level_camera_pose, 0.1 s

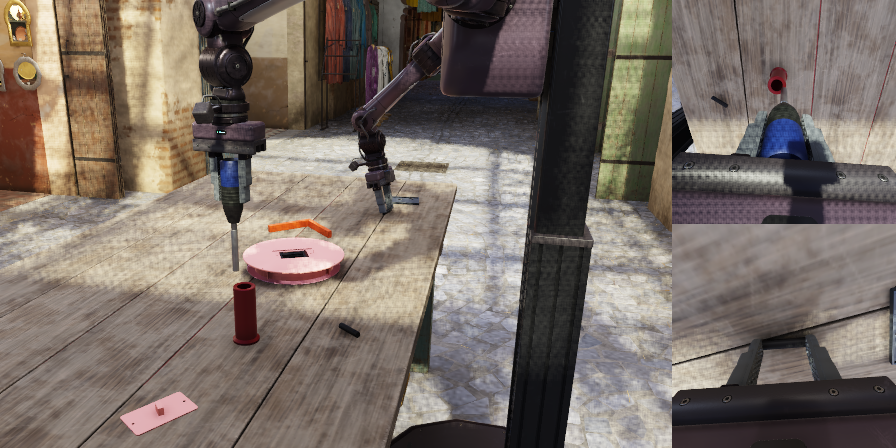R 161 493 1773, 23 97 -12, 47 0 88, 48. L -172 244 953, 0 100 0, -94 0 34, 37. Base. Camera 1273, 0 30 96, 100 -1 0
R540623693523597488547500588048 L457561488500600500406500534037 B500500500

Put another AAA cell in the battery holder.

R540622693523597488547500588042 L457561488500600500406500534000
